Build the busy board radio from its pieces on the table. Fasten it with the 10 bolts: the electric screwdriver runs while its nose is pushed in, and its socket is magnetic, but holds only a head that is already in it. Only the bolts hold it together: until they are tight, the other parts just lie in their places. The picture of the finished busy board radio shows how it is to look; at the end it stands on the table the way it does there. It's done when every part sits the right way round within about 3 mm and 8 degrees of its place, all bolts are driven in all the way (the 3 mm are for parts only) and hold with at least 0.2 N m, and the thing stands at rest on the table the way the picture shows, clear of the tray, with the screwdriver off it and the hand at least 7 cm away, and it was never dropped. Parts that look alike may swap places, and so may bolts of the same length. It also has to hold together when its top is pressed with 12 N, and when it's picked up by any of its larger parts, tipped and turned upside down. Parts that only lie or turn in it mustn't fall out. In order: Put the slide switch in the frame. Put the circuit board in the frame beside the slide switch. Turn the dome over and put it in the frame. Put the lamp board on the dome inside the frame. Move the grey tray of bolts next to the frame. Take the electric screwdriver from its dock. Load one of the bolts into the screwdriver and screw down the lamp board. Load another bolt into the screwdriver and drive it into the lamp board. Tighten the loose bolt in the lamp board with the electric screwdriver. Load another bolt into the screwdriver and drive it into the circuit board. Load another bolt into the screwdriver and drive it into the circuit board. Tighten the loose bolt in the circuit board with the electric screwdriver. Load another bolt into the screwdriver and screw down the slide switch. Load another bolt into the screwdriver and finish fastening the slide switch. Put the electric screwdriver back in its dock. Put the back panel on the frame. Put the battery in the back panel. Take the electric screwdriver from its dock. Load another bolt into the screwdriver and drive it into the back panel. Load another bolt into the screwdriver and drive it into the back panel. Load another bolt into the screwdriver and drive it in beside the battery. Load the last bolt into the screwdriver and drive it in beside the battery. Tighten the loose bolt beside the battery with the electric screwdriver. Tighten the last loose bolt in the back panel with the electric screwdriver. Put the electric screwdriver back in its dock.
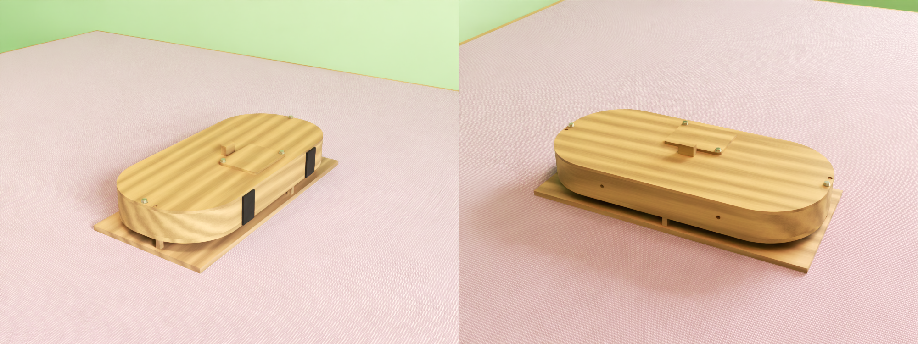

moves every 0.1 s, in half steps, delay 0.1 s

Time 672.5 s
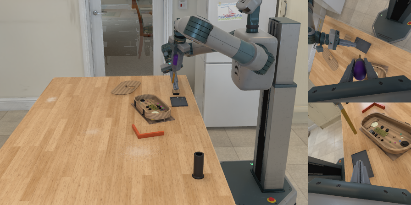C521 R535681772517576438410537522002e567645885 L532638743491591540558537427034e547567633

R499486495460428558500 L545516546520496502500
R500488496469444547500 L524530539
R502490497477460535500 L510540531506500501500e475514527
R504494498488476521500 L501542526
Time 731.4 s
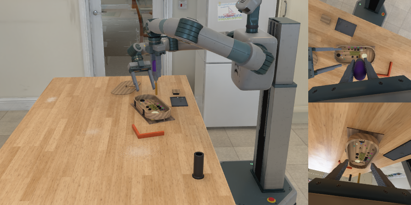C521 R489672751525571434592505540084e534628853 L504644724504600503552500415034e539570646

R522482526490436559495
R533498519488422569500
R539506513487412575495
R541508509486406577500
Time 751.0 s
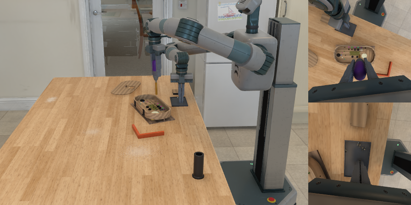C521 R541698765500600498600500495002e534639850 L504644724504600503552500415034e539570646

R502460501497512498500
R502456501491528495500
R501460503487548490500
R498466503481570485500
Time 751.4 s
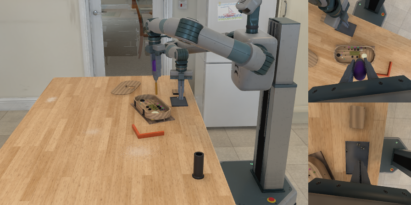C521 R541693765500600496599499489002e534636851 L504644724504600503552500415034e539570646

R496474507477588480500
R493480508475602474500
R493484508474608469500 L505496503
R493484508475608463500 L514494508503498502500
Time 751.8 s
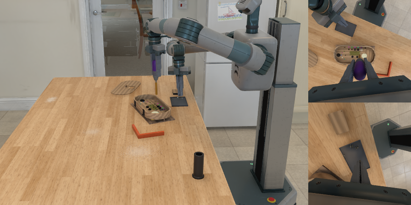C521 R540688766506598483584486447002e540637860 L504644724504600503552500415034e539570646

R492484509476608457500e564516573 L529492519510498503500
R492484509479606451500 L549486530519496506500
R491482508480604447500 L572482543528494507500
R493482508483602442500 L590478556534492508500e524496449
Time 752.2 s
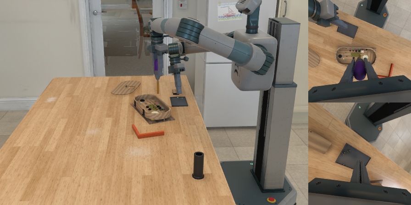C521 R539686767512593464533462413002e550640872 L507644727502600507553505416034e540570644

R493482508483600437500 L602474563539490508500
R493482508486596432500 L609472567543490509500
R492480509486594428500 L609472567543492509500
R492480509488590424500 L602476563542492508500e523498465
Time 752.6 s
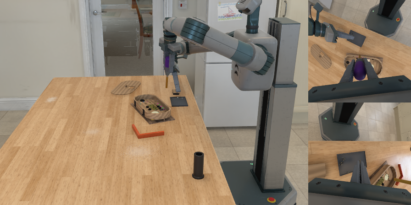C521 R537683769517583447467454418002e560642881 L522640736496596527557525421034e544569636

R491478508489584422500 L591484559536494505500
R493480508491576423500 L567498552528496504500
R493482508491564431500e535498524 L544514544520498502500
R494488506492550445500 L520530537511498501500
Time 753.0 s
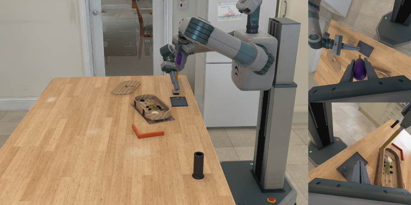C521 R536680771521570432417476449002e568642887 L537638746490588546558542431034e547568631

R495490504495534460500 L507540532
R499494502497520477500 L499542527
L495538520502500501500e478518527
L496530516
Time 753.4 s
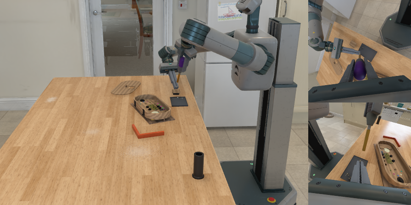C521 R534679772522562425404499471002e572642889 L539644752490586550559546433034e544570635

L497522510
hold
R501498498 L502504501
hold
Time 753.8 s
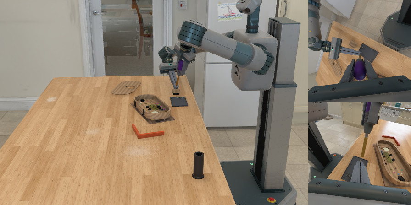C521 R535678772522561424404500472002e572642890 L538649755489586550559546433034e541572638

hold
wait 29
L503496499500500500490
L503498502
L504502505
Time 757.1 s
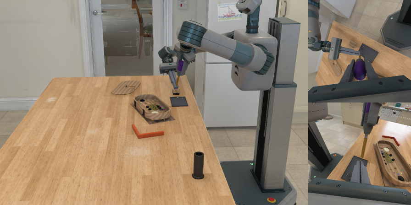C521 R534678772522561424404500472002e572642890 L538649755489586550559546433034e541572638

L507506508
L506508510
L506508510
R503496499 L503508506
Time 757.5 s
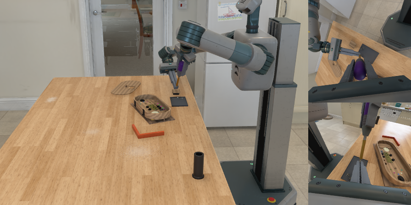C521 R534678772522561424404500472002e572642890 L539650757489586550559546433034e540572640

L502506504
L501506503
L501506503
R502496497 L501508503
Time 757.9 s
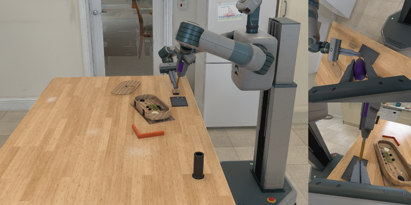C521 R534679772522562424404500472002e572642890 L539652758490586550559546433034e539573642

L500508504
L501508503
hold
L502504501
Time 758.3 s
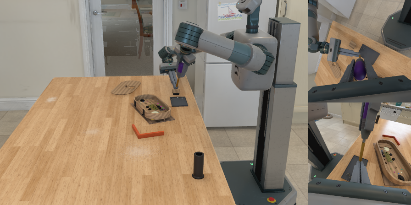C521 R534679772522562425404500472002e572642890 L538653758490586550559546433034e538574642

hold
hold
L503498499
L502494497
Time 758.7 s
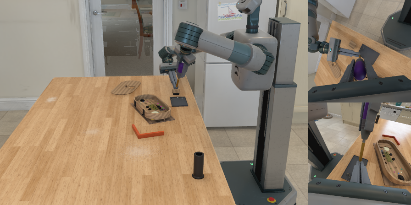C521 R534679772521562425404500473002e572642890 L539653758489586550559546433034e538574643

L502492497
hold
L503496499
L503496499
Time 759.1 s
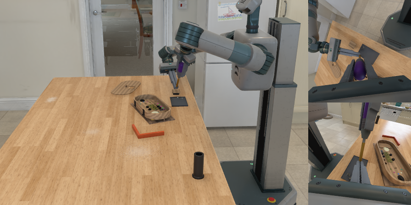C521 R534679772522562424404500472002e572642890 L539652758490586550559546433034e539574642

hold
hold
hold
hold
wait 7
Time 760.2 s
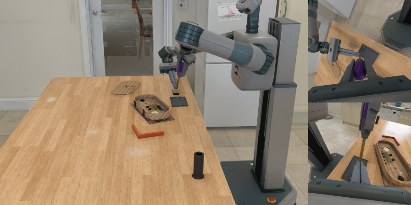C521 R534678772522561424404500472001e572642890 L539652758489586549559546433034e539573642

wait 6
R502498497500500500514
R502498497500500500512
L501496498
L503496495
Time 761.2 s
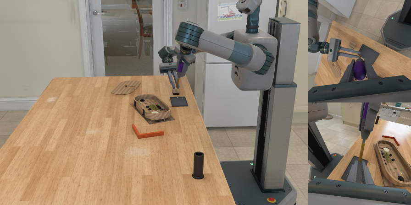C521 R534678772522561424404500472013e572642890 L539652758489586550559546433034e539574642

hold
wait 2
L503496499
hold
hold
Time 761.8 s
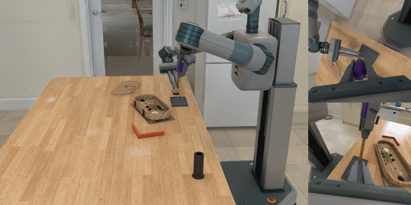C521 R534678772522561424404500472013e572642890 L539652758489586550559546433034e539574642

hold
hold
hold
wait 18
R503498499500500500504 L502496497
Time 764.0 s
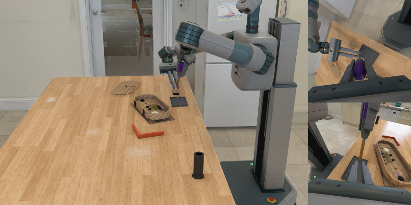C521 R534678772522561424404500472013e572642890 L539652758489586550559546433034e539574642

R500496504 L503490495e506494494
R497492510501502498516 L504484489
R490486510504508489500 L502474480
R484478507507518479512 L497466468496502500500
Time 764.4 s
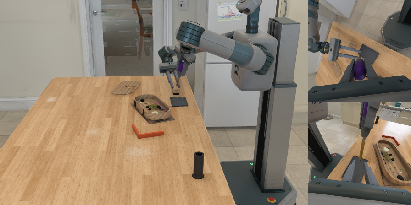C521 R534678773522561424404501473031e573642890 L539651757489586550559546433034e540573641

R474472492514532460500 L484466452488502498500
R468466475521546443511 L468472436480504495500
R461464455527558428500 L448484422471506495500
R455464442530568418511e424466452 L431494410463510493500e506494494
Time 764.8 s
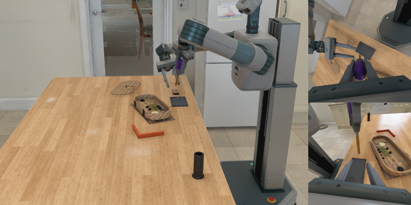C521 R530674772522562425404525492054e569639888 L536646749492590543558540429034e543570637

R454470432533574413500 L419500403457510491500
R452474431535578410512 L414506400455510490500
R454478428535580410500 L418510405455510490500
R454482428535580410511 L423516413459510491500
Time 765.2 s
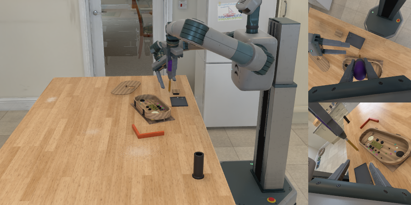C521 R522669761524564427433565536077e557634880 L522647734498598522556519419034e543570637

R455488426534582411500 L440526431467508493500e482508531
R454492428536582412511e434454430 L457536450477506496500
R456496429536582412500 L476546470
R456500429538584413512 L488552484493502501500
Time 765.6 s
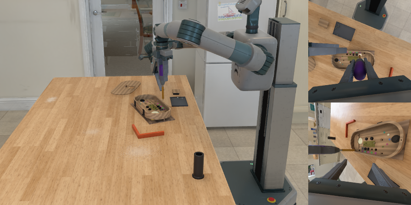C521 R514667749525566429495574567099e545628869 L512651723504600505552502415034e541571641

R456508429537584415500 L496554491
R456512429537584415511 L499548497
R456516429537582420500 L501536498
R459524431535580423506 L503524499
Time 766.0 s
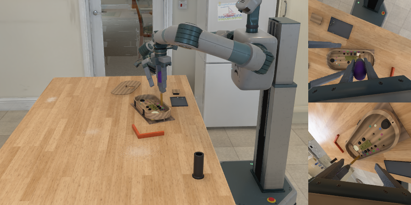C521 R506669737526568431559545567122e536620857 L511660722504600502552500414034e538575642

R466532435530568434500
R475540442525556448500
R488548452517538466500 L502498501
R497552461509524480500
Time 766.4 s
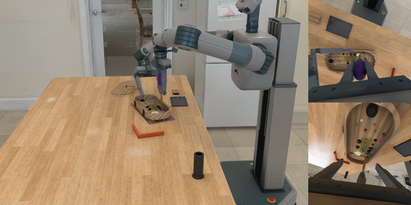C521 R500674727526570433590507543128e529616844 L511663722503600502552500414034e537577642

R504550472505512491500
R506544481
R506532490
R503522495
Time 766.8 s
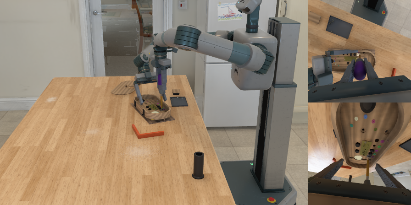C521 R500683722525570434593500536128e527619839 L511663722503600502552500414034e537577642

R501510498500500500500
R503506499
R503502499
hold
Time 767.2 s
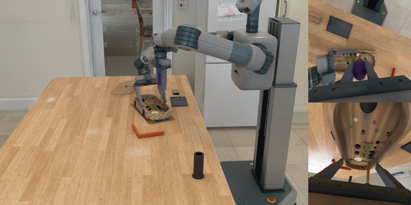C521 R500685722525570434593500536128e526621838 L511663722503600502552500414034e537577642

hold
hold
hold
hold
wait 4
